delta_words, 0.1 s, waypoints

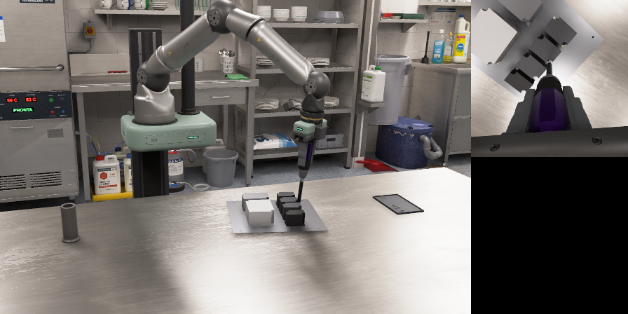R 212 413 1354, -7 100 6, 63 0 78, 31. Base. Camera 595, 0 29 96, 100 -2 0

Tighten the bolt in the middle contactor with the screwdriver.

R left 2 down 23 away 2 tipaway 0 close 10 B500500500
